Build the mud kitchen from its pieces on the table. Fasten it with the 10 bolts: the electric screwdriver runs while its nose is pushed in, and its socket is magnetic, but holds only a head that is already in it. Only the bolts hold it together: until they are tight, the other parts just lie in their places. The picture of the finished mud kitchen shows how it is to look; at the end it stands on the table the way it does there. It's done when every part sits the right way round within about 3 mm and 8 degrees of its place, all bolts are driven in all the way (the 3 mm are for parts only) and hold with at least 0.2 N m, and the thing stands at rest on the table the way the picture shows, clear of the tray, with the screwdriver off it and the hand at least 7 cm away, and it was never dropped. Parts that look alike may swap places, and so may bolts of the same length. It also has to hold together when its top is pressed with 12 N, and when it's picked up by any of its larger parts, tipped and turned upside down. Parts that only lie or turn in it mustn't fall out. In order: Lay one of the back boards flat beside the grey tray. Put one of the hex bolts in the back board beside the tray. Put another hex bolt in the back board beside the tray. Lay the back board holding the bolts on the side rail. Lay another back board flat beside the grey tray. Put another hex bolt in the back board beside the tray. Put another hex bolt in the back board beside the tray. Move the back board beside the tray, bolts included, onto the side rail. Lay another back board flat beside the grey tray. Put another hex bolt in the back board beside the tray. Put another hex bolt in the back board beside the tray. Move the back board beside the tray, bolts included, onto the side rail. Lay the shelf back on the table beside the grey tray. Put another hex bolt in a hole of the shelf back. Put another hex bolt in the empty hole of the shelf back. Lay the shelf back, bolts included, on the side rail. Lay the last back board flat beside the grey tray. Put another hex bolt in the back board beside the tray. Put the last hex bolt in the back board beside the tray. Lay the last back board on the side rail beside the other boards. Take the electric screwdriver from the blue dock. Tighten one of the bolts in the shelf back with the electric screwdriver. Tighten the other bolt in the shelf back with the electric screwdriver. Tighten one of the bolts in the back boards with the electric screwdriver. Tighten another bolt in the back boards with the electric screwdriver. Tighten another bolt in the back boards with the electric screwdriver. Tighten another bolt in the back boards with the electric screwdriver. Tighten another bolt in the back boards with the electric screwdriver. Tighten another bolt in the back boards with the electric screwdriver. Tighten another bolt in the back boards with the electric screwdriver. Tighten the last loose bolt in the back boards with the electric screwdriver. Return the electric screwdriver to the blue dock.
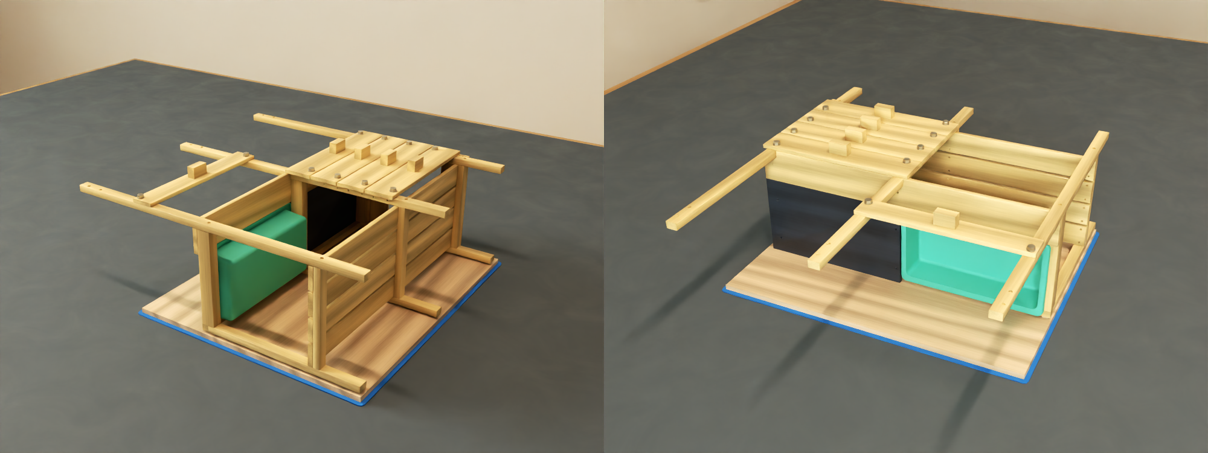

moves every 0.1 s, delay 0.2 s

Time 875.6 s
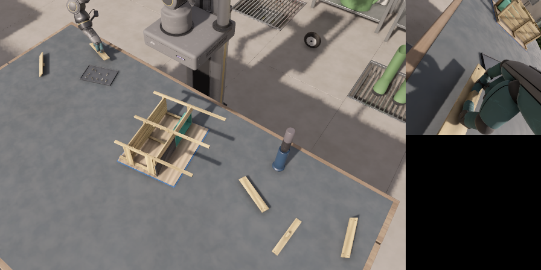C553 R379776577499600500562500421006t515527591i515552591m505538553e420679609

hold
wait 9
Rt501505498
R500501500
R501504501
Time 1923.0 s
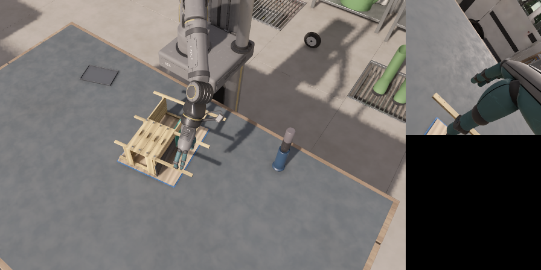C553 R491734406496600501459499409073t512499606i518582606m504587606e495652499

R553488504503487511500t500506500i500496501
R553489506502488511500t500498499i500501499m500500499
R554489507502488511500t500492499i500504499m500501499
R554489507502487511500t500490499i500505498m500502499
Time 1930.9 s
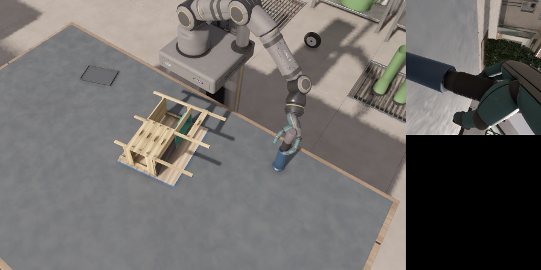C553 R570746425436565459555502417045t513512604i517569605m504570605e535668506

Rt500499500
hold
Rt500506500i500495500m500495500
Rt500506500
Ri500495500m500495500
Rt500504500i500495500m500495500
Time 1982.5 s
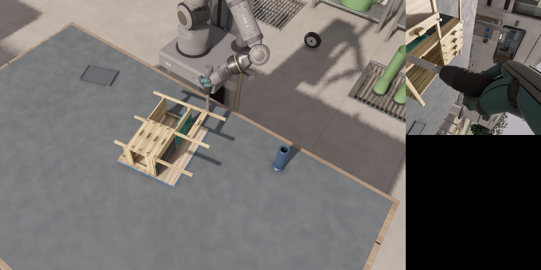C553 R503716474434558548440499420000t513539603i518547602m504537603e510640522

hold
hold
hold
hold
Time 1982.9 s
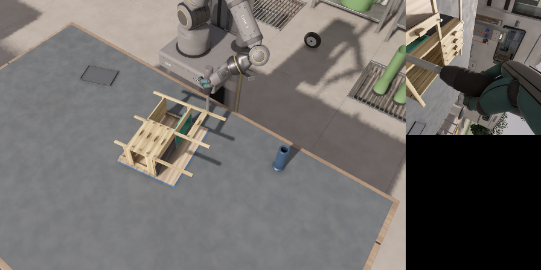C553 R503717473434558548440499420000t513540603i518546602m504537603e510641522

hold
hold
R499502500499500499500t503521488i498485493m500494497
R499502500499500498500t503524486i498484492m500493496
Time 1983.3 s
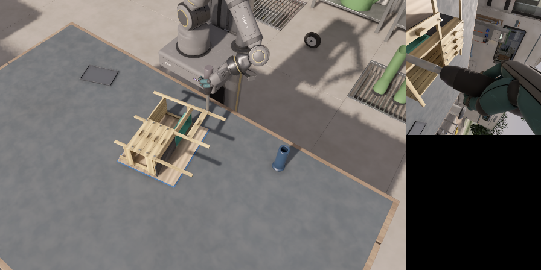C553 R503717473434557549440499420000t513540603i518546602m504537603e510641522

R499503500498500497500i497484492
R499503499498500496500m499494496
R499503499498500495500i497484491
R499502499498500495500
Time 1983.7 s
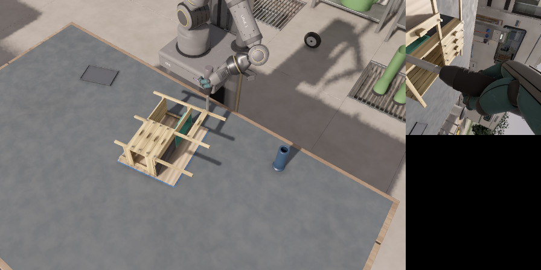C553 R503717474435559548440499420000t514540602i520545602m505537603e510640522

R500502499497500495500
R500502500497500495500i499484492m500495497
Rt503524486
R499503499
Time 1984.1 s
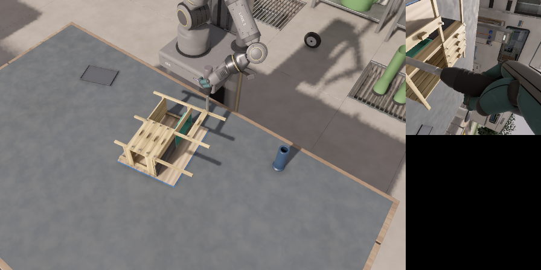C553 R503718474438563547440501420000t513540602i517546602m505536603e508639524

Rm501494496
hold
hold
R501502499i499483491m501495497
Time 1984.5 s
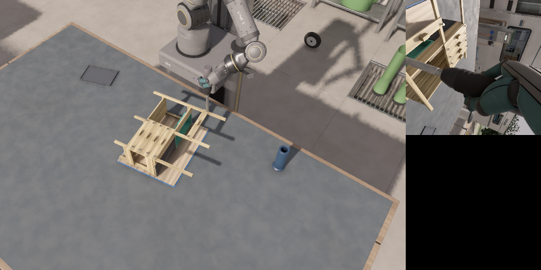C553 R502718474439565546440501420000t512541602i518546602m503536602e508639524

Rt504524486m500495498
hold
R500501499t505524486m501495497
Ri500484492m500495497
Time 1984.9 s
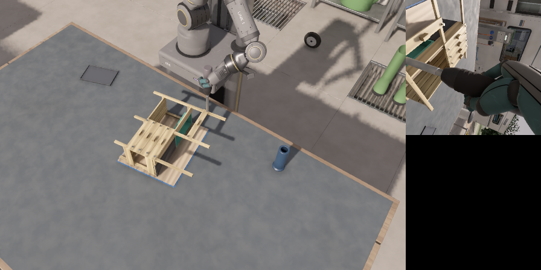C553 R503718474439565546440501420000t512540602i517546602m504536602e508639524

hold
hold
hold
R500502498
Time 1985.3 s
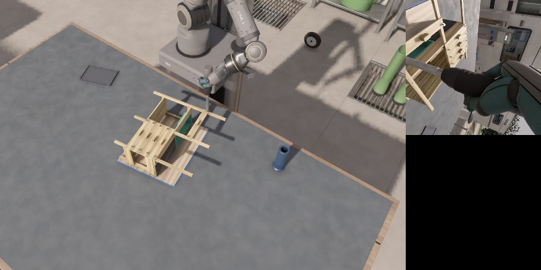C553 R503718474440565546440501420000t512540602i517546602m504535602e508639524

hold
hold
hold
hold
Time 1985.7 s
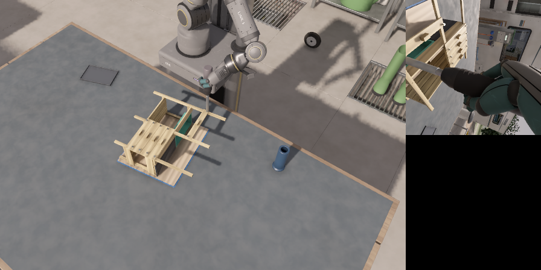C553 R503718474439565546440501420000t512540602i518546602m504535602e508639524

hold
Rm500496498
hold
Ri499483491
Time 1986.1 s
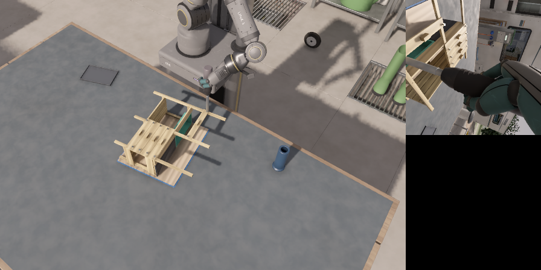C553 R503718474439565546440501420000t512540602i518546602m504535602e508639524

R500502498498500498500m499497498
hold
R500502498498500498500
Rm501496498
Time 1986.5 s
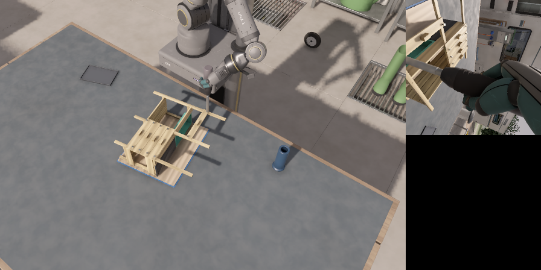C553 R503719474439565546440501420000t513540602i518546602m505536603e508639524

hold
R500501500
R500501500498501497500
hold
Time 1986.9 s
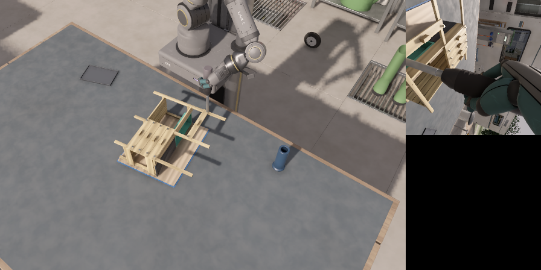C553 R503719474439565545441501419000t512540602i517545602m503535602e508639524

hold
R500501498t506525485
hold
R500502498
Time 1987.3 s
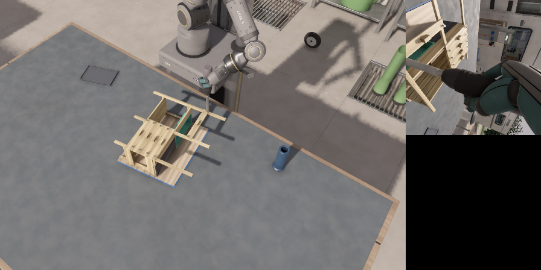C553 R503719474441567545440501420000t512540602i517545602m503535602e507639525

R500502498498499498500
hold
hold
hold
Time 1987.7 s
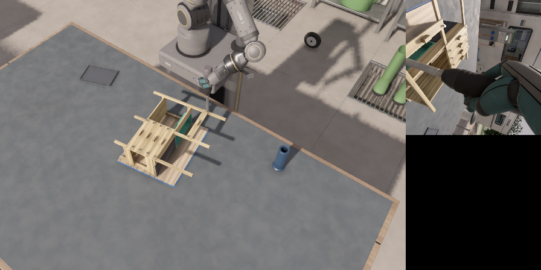C553 R503719474441567545440501420000t512540602i517545602m503535602e507639525

hold
hold
hold
Rm501497499
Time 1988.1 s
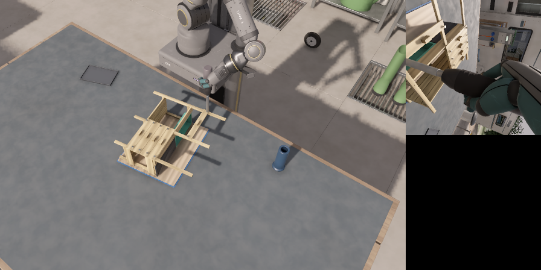C553 R503719474441567545441501420000t512540602i517545602m503535602e507639525

R500501498499500500500t505522488i499486493m501499499
R500501498501500502500t505519490i499487494m501499500
R501500498502500504500t505517491i499488495m501500500
R502501498502500504500t503516492m500501501
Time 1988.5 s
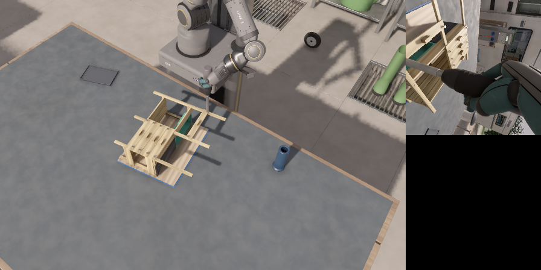C553 R503719474441567545441501420000t512540602i517545602m503535602e507639525

R502501499502500504500t502515493
R501501499503500505500i496488495m499501501
R500501499503500504500t503514494i497489495
hold
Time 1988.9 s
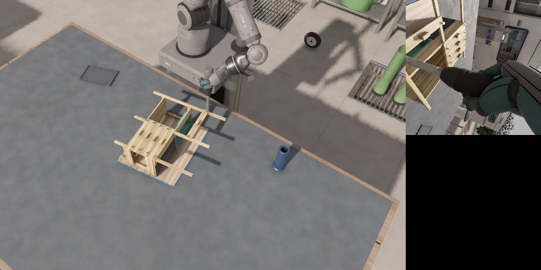C553 R503719474436561547440500420000t514540602i520546602m504536603e510640523

R498501500i499490496m500500499
hold
Ri498490495
Rt504513494i499490495m500500501
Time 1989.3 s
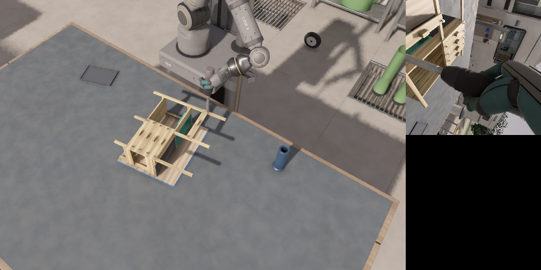C553 R503718473434558549440499420000t513540602i519546602m504536603e511641521

R498495501
R497485501i500491496
R497482501
R498486500
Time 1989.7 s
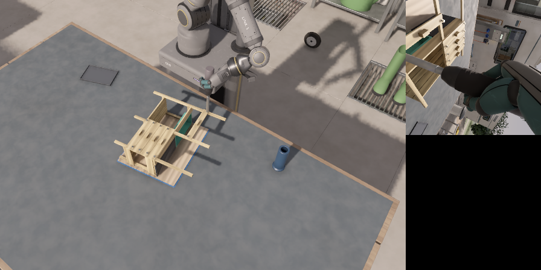C553 R503718473434558549440499420000t513540602i517546602m504536603e511641522

hold
hold
Rt503513494
hold
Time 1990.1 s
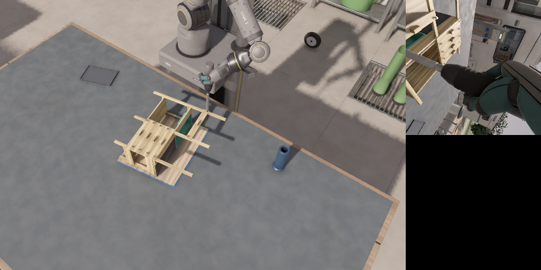C553 R503713474434557549440499420000t513540602i517546602m504536603e509640524

hold
hold
hold
hold
hold
hold
hold
hold
Rt502513494
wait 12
Rm500499500
hold
hold
hold
Ri499490496
Rm500499499
hold
hold
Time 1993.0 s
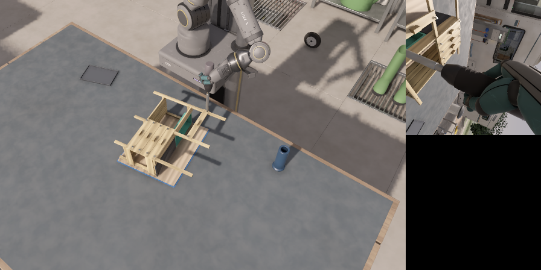C553 R503713474434557549440499420000t513540602i517546602m504536604e509640523

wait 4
R498498499
R498495498
R494493493t502513494
R489493485
R483495475501500499500
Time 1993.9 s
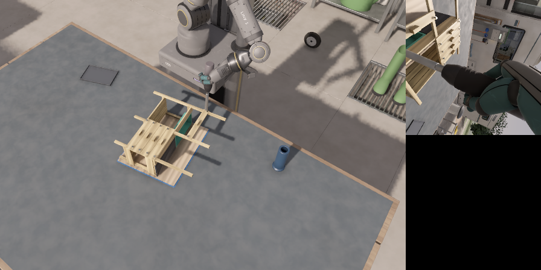C553 R503713473434557549440499420000t513540602i516547603m503536603e509640524

R478497467502500499500
R475498462
R475498461501499499500
R475499462501499499500
